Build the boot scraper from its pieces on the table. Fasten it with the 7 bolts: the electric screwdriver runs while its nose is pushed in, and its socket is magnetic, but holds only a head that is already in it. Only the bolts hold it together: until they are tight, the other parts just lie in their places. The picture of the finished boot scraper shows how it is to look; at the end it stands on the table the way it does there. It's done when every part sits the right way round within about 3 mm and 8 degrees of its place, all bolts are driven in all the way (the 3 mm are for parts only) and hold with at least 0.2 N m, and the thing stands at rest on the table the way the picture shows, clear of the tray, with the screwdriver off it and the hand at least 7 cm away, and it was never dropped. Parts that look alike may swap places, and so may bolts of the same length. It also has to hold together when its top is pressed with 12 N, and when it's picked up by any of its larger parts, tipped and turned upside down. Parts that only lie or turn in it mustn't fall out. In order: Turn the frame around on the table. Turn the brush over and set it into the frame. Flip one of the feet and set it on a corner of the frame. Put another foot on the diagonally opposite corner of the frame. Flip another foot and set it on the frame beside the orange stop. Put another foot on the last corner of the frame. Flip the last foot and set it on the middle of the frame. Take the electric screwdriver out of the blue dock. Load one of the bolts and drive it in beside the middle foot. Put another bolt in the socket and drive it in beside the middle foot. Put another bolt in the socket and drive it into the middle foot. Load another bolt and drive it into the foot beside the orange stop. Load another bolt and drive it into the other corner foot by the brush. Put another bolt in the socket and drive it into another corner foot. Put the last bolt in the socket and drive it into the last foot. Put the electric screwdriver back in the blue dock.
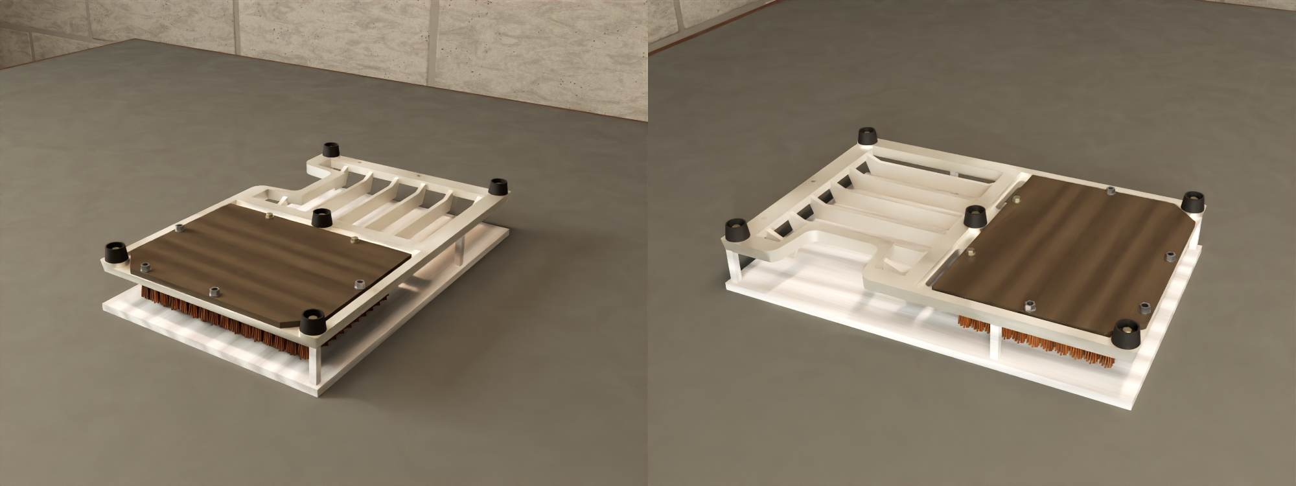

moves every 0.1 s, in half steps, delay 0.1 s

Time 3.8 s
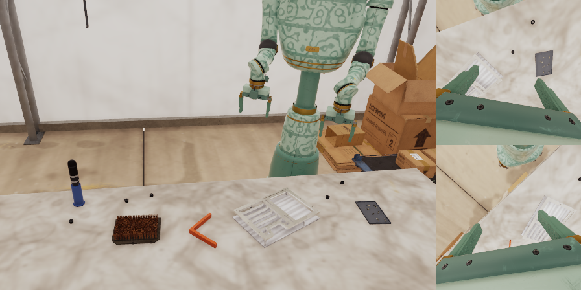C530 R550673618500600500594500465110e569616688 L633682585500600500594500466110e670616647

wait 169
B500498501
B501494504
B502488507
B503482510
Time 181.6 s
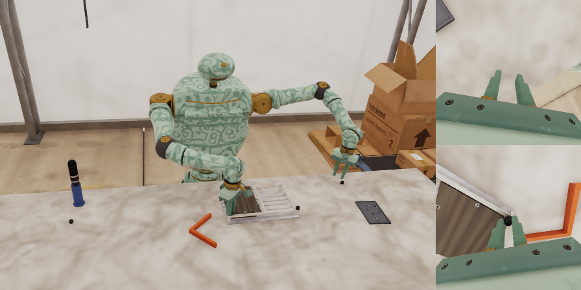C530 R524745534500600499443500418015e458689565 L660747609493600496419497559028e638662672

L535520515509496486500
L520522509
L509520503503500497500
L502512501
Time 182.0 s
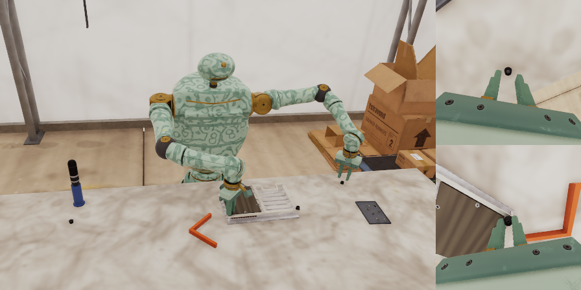C530 R524745534500600499443500418015e458689565 L666752611499600500418499558028e639665671

L500506500
hold
hold
hold
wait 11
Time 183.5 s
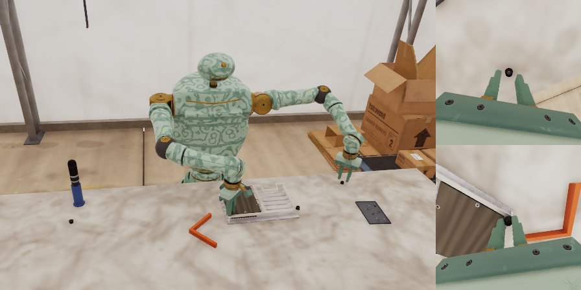C530 R524745534500600499443500418015e458689565 L666753611500600500418499558028e639666671

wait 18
L497502501
R497502501 L497508503
R497504501 L499516504
R497506501 L499520502
R499506502 L499518502
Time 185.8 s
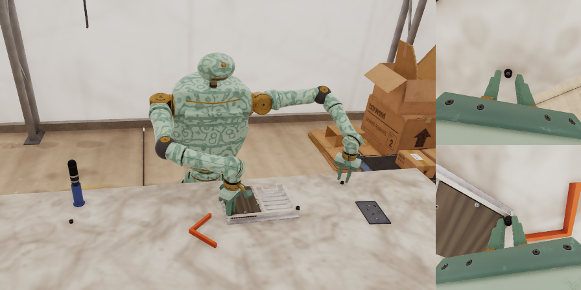C530 R524746534500600499443500418015e457689565 L665755611500600500418499558028e639668670

L497510501
hold
hold
R499500502500500500514 L499498502500500500472
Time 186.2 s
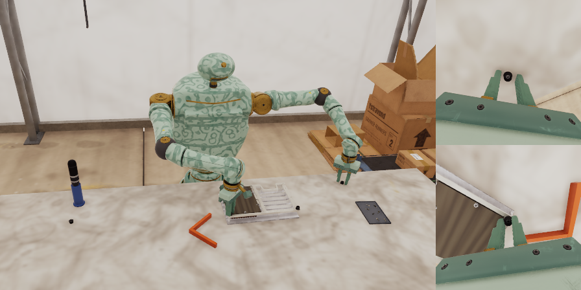C530 R524746534500600499443499418015e457689565 L665757611500600500418499558028e639669670

R499500502500500500513
hold
L500500500
hold
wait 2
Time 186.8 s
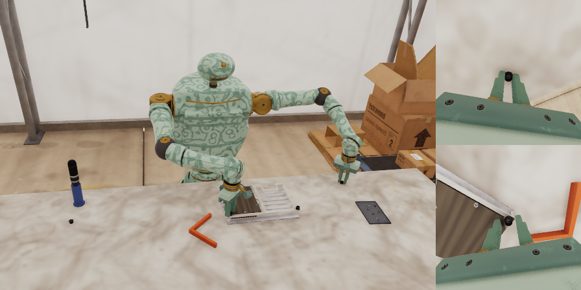C530 R524746534500600499443499418028e457689565 L665757611499600500418499558015e639669670

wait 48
R500498500 L500498500
R500494500 L500494500
R499488502 L500488500
R499480502 L499480502
R500478500 L499476502
R500480500 L500478500
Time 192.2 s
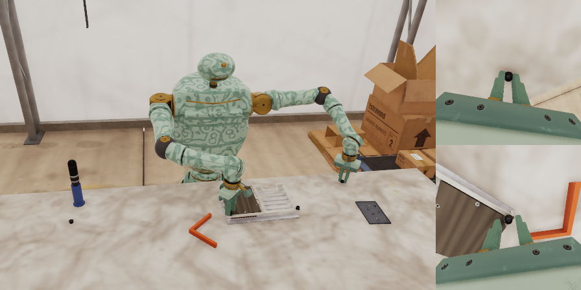C530 R524743534500600499443499418028e457687564 L665754612500600500418499558015e639666671

R499484502 L500484500
hold
hold
hold
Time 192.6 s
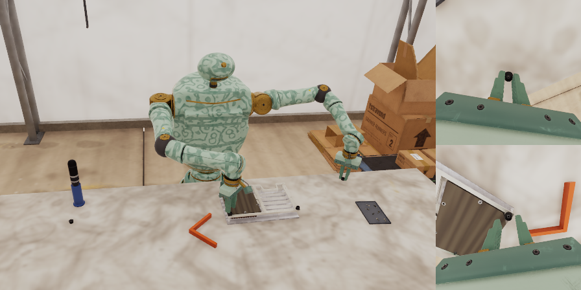C530 R524741534500600499443499418028e457686564 L665752611499600500418499558015e639665671

L500498500
hold
B500499500
B500493500
B500482500
B500470500
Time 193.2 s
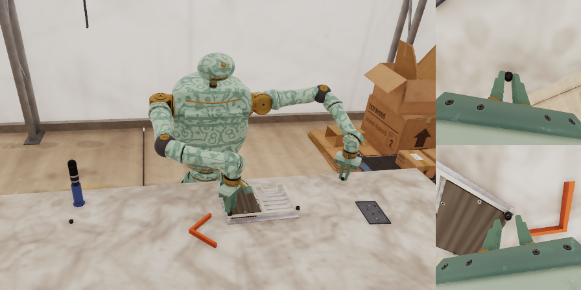C530 R522741534500600499443499418028e454686564 L664752611499600500418499558015e635665670

B501460500
B501451500
B500444500
B500438500
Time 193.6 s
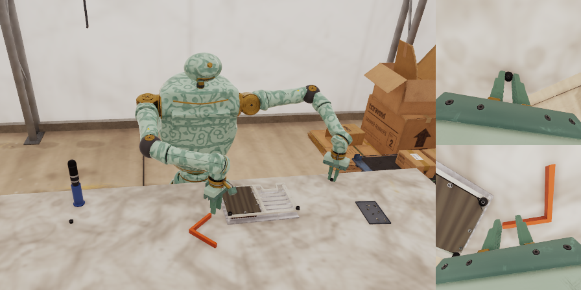C530 R504741530500600499443499418028e433686560 L645752608499600500418499558015e615665667

B501436500
B501436500
R500500500 B501438500
B501443500
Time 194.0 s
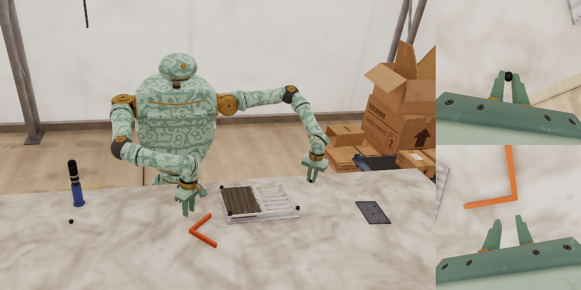C530 R476741525500600499443499418028e406686555 L617752603500600501418499558015e588665662

B501450500
B500458500
B500469500
B500481500
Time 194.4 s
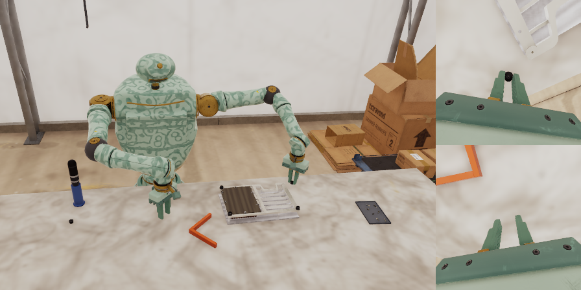C530 R456741522500600499443500418028e388686552 L597751599500600501418499558015e569665658

hold
hold
hold
hold
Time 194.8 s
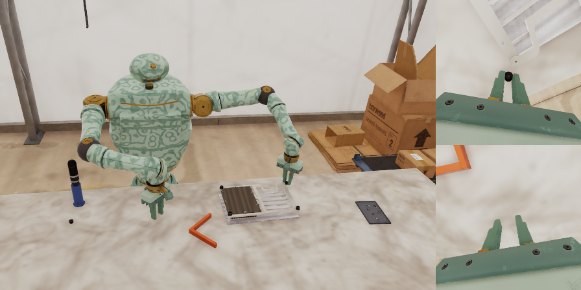C530 R453741521500600499443499418028e386686551 L594752599499600500418499558015e568665658

hold
hold
hold
hold
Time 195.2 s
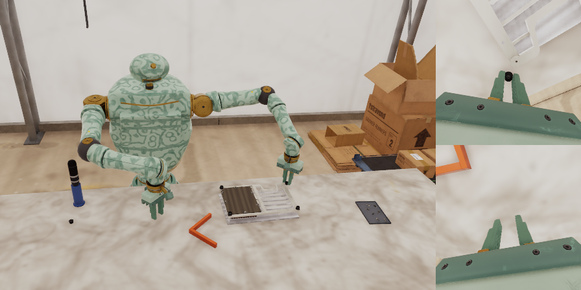C530 R453741521500600499443499418028e386686551 L594752599499600500418499558015e568665658

hold
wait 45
R496498501 L500496500500498500500
R485498501 L498486499500494500500
R467498503 L495472496500488500500
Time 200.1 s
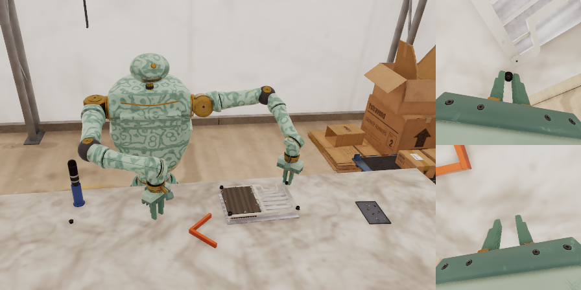C530 R452741521500600499443499418028e384686551 L594751599499600501418499557015e568664658

R443498505 L487460489500480500500
R421496506 L480456480500474500500
R406496507 L475468474500474500500
R397498508 L475484474500478500500
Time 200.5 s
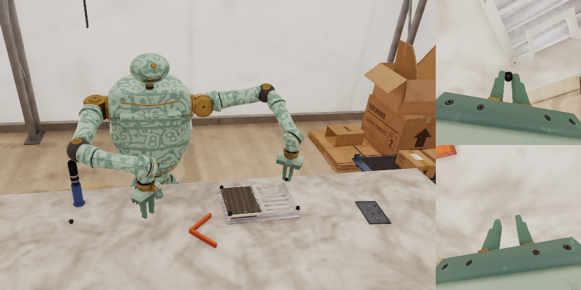C530 R439740522501600499443499418028e368686550 L591743595500600500410500543015e567662658

R393498509 L481502483500486500500
R392498510 L488512492
R392500510 L495512496
R395504509e412504532 L498508499
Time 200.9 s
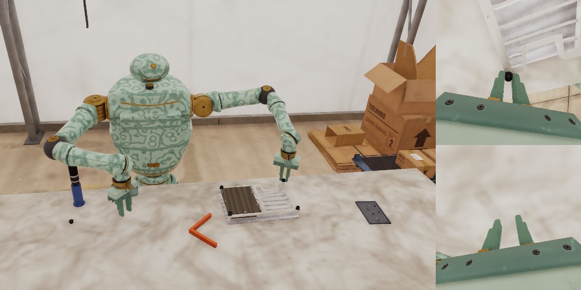C530 R416740524501600498443499418028e345686555 L588744592500600500406499535015e568665657

R395510509
R395514509
R397516508
R397518508501500503500
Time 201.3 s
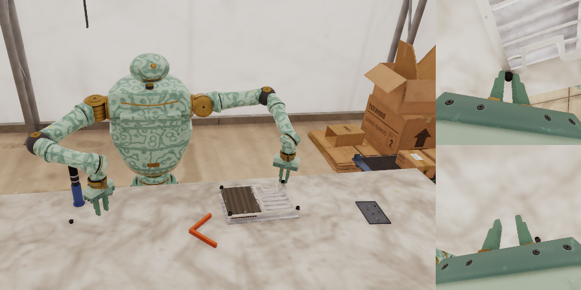C530 R393743526501600499443499418028e327686564 L588745592500600500406499535015e568665657

R399518509
R406520507502500501500
R421522506
R441524504
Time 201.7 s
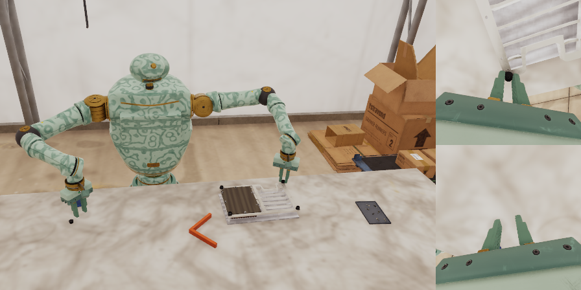C530 R372747527500600500443500418028e315686575 L588745592500600500406500535015e568665657

R465524502
R485522501
R496516501
R497508501
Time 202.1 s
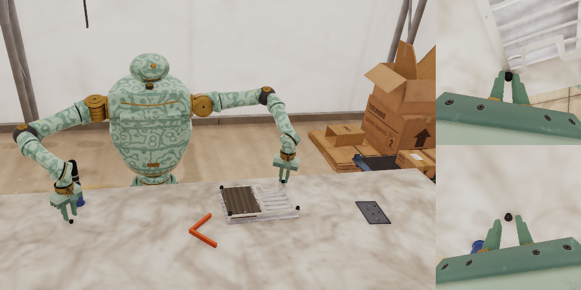C530 R365752528500600500443500418028e313687577 L588745592500600500406500535015e568665657

R499502502
hold
hold
hold
hold
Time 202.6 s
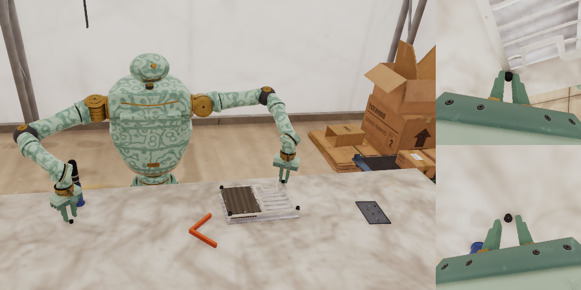C530 R365753528500600500443500418028e313687577 L588745592500600500406500535015e568665657

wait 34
R500500500
R500506500 L500502500
R499514502 L501504498
R499516502 L501506498
R500516500 L500506500
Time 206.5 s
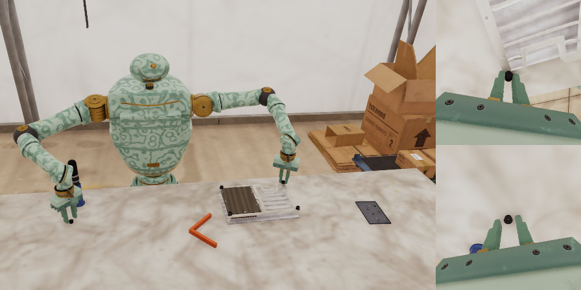C530 R365755528500600500443500418028e313688577 L588745591500600500406499535015e568667657

R500510500
L499502502
hold
R499498502500500500472 L500500500500498500515
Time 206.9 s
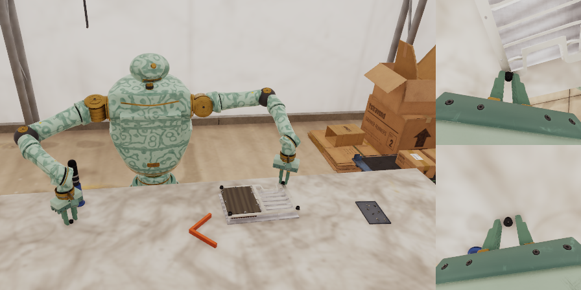C530 R365757528500600500443500418028e313689577 L588746591500600500406500535015e568667657

L500500500500500500513
hold
R500500500
hold
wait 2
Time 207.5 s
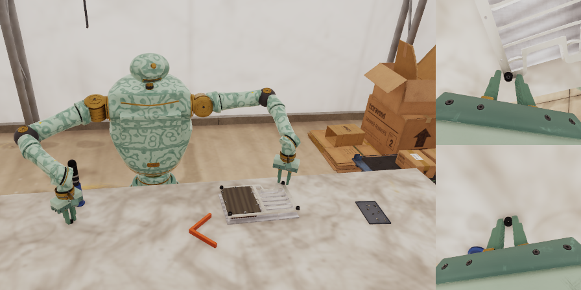C530 R365757528500600500443500418016e313689577 L588746591500600500406500535028e568667657

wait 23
R500498500 L500496500
R500494500 L499492502
R502486501 L497488501499498502500
R504474501501500498500 L492480497499500504500
R509462503501500496500 L483472490495500507503
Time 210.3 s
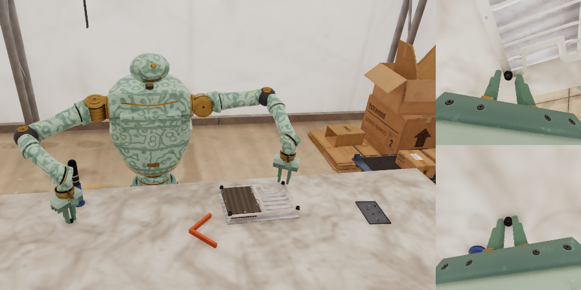C530 R365755528500600500443500418016e313688577 L587744591499600500406499534028e568666657

R520444505505500491500 L463466478490500516500
R533426503509500486500 L444464467485500524495
R544414503513500481500 L427462455482500532500
R552408504514500478500 L413462446478500537500
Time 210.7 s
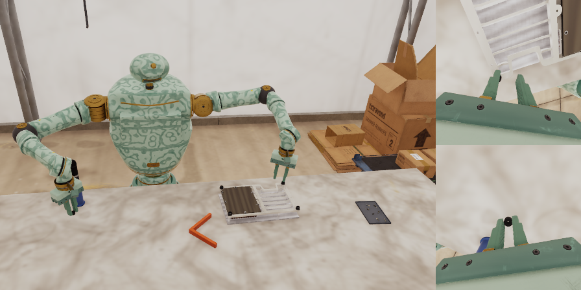C530 R371741528508600505443508418016e314684575 L578737586485599492407489535026e568665658

R554406502514500478500 L408460442477500541500
R556404505514500478500 L406458441477500541500
R554404504515500476500 L409458440475498540500
R552406504513500475500 L408458442474498542500
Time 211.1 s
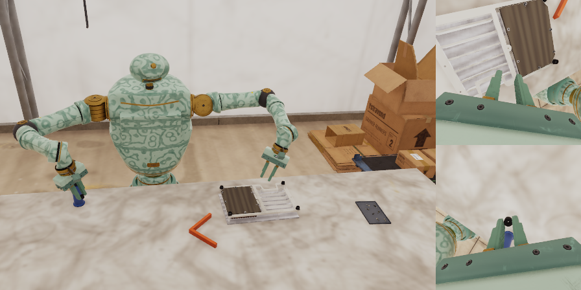C530 R383720529525596515446526420016e318679570 L558728573458588476413469538026e568670657

R552406502513500477500 L408456444474500542500
R552406502514500478500 L408454442474500542500
R552406502515500476500 L410454442474500542500
R554406504513500475500 L410454442475498540500
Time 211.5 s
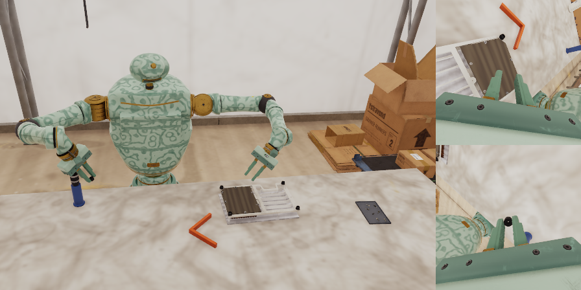C530 R394700529541588525453544423016e325674565 L539719560435565462425452546026e569678653

R556412505513500477500 L410452442477498541500
R563426503514500478500 L410452442474500542500
R576446502514500478500 L412452443474500542500
R589466502512502477500 L414452444475498540500
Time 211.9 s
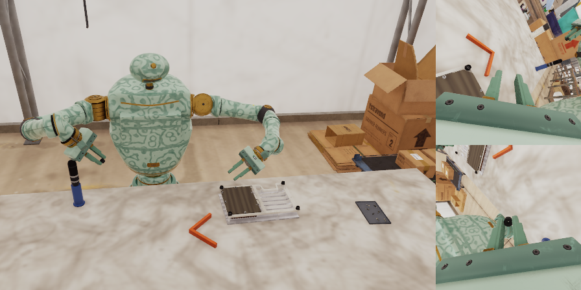C530 R407682530555577534462559429016e334671559 L519709548419536453442441555026e567692645

R599482503513502475500 L417454447478498539500e477572451
R605490503513502475500 L424460452480498533500
R608496500513502477500 L436470460484498526500
R609496498513502477500 L449480471490498517500
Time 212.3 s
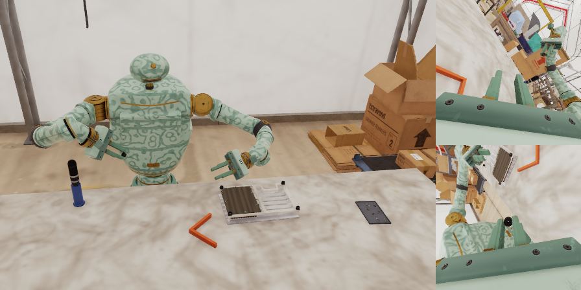C530 R429678531567562540473571435016e348677553 L502700537414506449457437564026e562706635

R608496500513502475500 L466488482495500509500
R607496502513502475500 L479496488
R607496502513502475500 L489500494
R607498502513502477500
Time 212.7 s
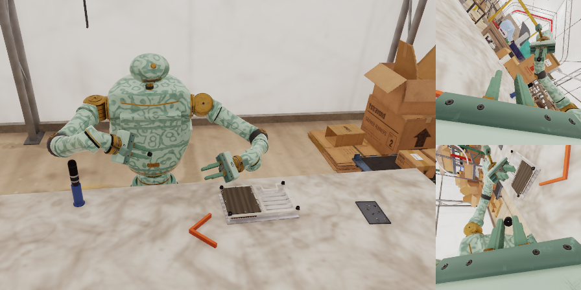C530 R452677531576545546486581443016e364684550 L496698533414500449461436567026e559710630

R604506501514502478500
R596518498514502478500
R585538499513502475500
R577554500513502475500
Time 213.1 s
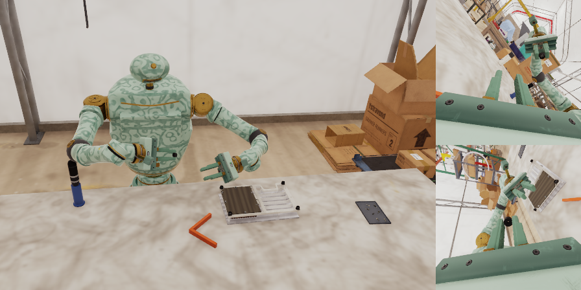C530 R474679531582526550501588452016e381690551 L495698533414500449461436566026e559710630

R568568499512502477500
R559572500512504479500
R549564500510504483500
R535550502508502488500
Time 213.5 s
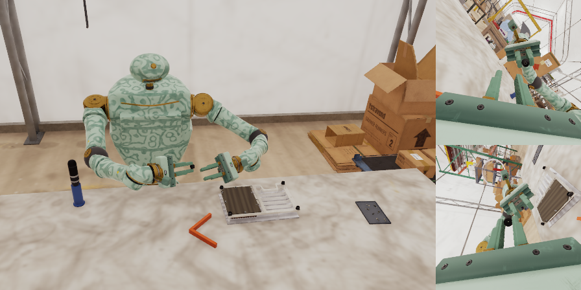C530 R488693531586507551516591461016e394700556 L496698533414500449461436566026e559710630

R523532502505500493500
R510516501501500496500
hold
R500500500
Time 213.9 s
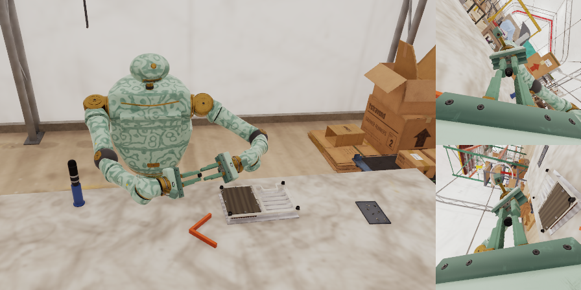C530 R492699531586501551521591464016e398701558 L496698533414500449461436566026e559710630

hold
hold
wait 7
L498498499
L496498499
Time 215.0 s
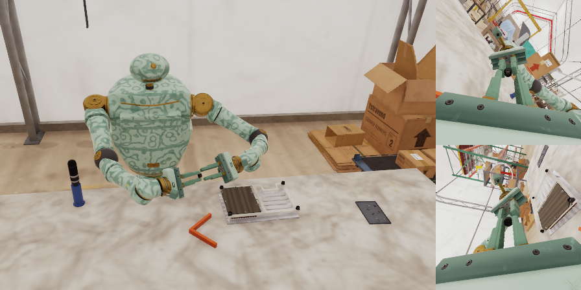C530 R493699531586501551521591464016e398701558 L495698533414500449461436566026e559710630

L495498496
L492498493
L488498492
L489498494
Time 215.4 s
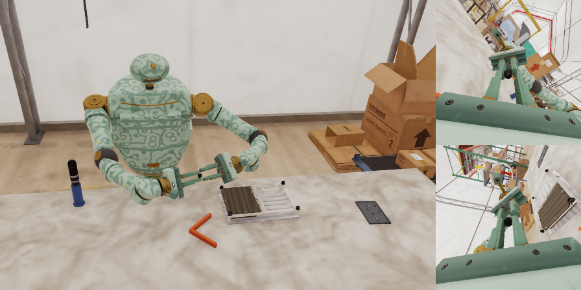C530 R493699531586501551521591464016e398701558 L494698531414500449461436566026e559710628

hold
hold
L500500500500500500474
hold
